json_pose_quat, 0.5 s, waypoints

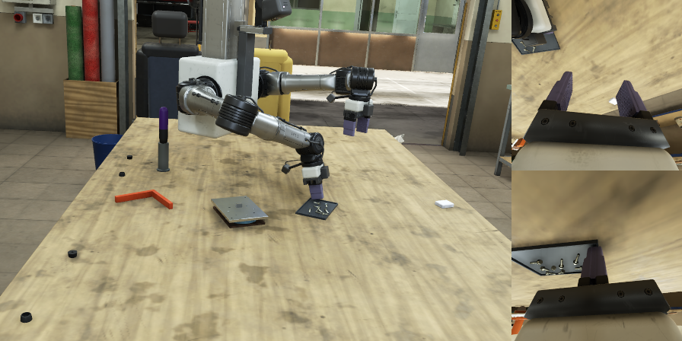R 501 -163 21, 25 2 -97, -16 99 -3, 0. L 558 -21 225, 0 -1 -100, 21 98 -1, 72. Base. Camera 1115 -1735 633, -45 84 -31, 87 49 6
{"right": {"position": [0.501, -0.163, 0.021], "rotation": [0.127, -0.084, 0.988, -0.003], "gripper": 0.000}, "left": {"position": [0.558, -0.021, 0.225], "rotation": [0.001, 0.106, 0.994, -0.004], "gripper": 0.072}, "base": [0.000, 0.000, 0.000]}

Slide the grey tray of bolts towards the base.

{"right": {"position": [0.493, -0.154, 0.011], "rotation": [0.123, -0.083, 0.989, 0.010]}, "left": {"position": [0.555, -0.016, 0.223], "rotation": [-0.002, 0.104, 0.995, -0.002]}, "base": [0.000, 0.000, 0.002]}
